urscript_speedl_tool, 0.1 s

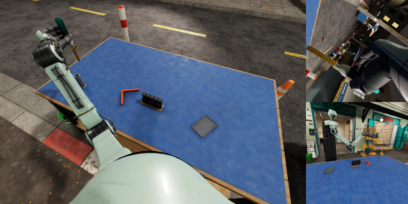R -439 320 656, 22 11 97, -98 3 22, 24, tips 16 31 149, 27 74 150, 6 74 150, -16 74 146. Base. Camera 762, 0 79 61, 100 0 0

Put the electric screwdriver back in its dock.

speedl(in_tool([0.009, 0.227, 0.014, -0.05, 0.06, 0.06]), a=5)
rq_move(236)
set_thumb([0.000, 0.000, 0.000])
set_index([0.000, 0.000, 0.000])
set_middle([0.000, 0.000, 0.000])
set_ring([0.000, 0.000, 0.000])
set_base([0.000, 0.000, 0.00])
